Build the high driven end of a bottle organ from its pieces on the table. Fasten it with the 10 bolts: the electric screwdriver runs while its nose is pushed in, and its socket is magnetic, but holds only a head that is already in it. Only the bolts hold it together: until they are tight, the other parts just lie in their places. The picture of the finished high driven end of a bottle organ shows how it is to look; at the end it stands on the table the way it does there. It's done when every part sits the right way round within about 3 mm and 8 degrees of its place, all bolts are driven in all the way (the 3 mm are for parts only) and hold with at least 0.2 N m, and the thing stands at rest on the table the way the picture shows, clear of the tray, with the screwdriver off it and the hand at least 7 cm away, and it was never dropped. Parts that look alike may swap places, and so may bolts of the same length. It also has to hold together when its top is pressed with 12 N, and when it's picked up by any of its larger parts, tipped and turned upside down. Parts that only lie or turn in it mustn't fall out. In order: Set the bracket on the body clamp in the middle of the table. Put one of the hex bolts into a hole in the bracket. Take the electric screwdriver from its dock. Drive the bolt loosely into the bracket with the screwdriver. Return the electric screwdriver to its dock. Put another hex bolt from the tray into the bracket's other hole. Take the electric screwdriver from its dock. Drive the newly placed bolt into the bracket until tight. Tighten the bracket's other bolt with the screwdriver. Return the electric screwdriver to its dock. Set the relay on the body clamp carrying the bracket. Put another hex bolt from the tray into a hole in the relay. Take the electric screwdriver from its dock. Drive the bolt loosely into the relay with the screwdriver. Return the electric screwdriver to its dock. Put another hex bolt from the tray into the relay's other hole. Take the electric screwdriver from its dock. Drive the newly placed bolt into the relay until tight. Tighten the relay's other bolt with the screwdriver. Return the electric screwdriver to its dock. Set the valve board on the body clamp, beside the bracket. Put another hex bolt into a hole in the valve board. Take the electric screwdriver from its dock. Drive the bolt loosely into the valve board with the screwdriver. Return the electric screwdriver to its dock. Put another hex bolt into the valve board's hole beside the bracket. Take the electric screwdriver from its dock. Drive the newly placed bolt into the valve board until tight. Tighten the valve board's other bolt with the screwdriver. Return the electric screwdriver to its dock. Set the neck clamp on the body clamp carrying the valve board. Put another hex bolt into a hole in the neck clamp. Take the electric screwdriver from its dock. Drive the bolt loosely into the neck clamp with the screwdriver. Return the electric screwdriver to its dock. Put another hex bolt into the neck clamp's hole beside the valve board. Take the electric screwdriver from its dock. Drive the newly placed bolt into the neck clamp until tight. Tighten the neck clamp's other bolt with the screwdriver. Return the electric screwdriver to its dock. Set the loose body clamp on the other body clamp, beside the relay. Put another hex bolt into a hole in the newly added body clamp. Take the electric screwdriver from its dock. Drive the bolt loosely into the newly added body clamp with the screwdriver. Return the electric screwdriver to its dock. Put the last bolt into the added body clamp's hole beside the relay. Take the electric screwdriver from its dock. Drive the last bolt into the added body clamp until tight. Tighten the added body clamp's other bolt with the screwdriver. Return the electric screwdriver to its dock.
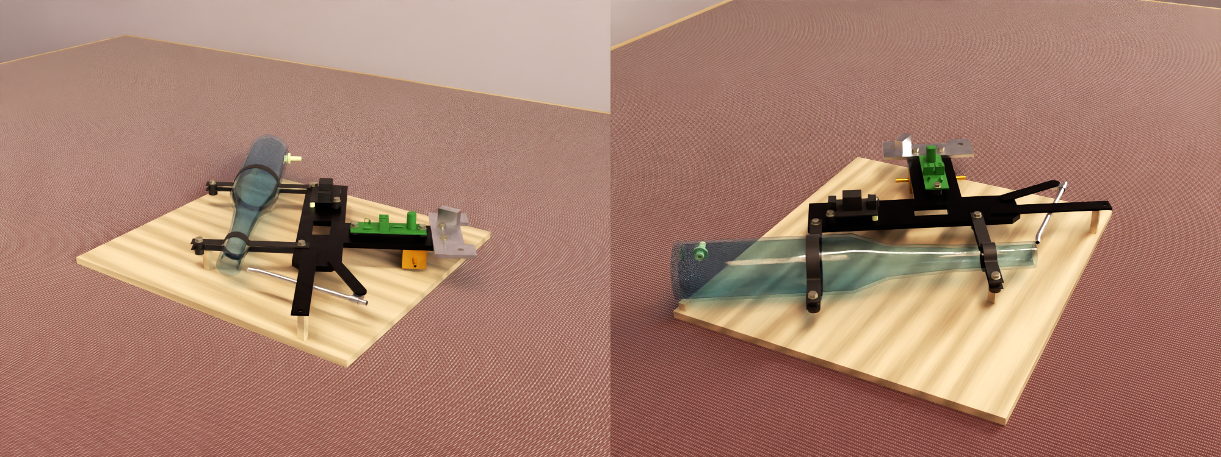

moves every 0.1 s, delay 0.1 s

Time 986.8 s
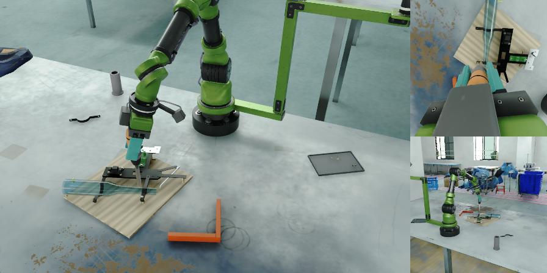C537 R457653432470595495480499598035e503573505

R502501494500499500500
hold
R500499500
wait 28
R500501500
R500507501
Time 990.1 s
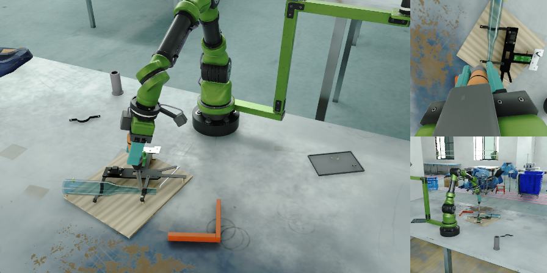C537 R458654430470595494479499598035e503574502

R500513501
R500513501
R500510500
R500507500
R501504500
